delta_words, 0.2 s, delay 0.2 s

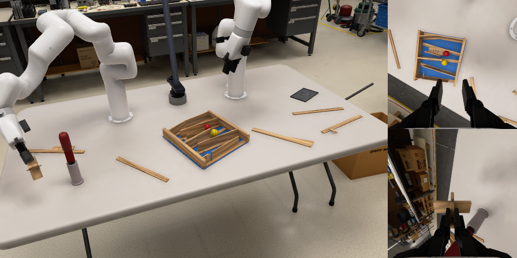R -603 649 885, 51 70 -50, -36 70 62, 7. L 136 510 1292, -28 96 9, 67 13 73, 37. Camera 833, -2 53 85, 100 4 0

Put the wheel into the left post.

R right 55 up 74 away 14 tipaway 3 ccw 1 tipright 2 close 7 L right 2 up 10 near 36 tipaway 1 ccw 33 tipleft 22 close 17
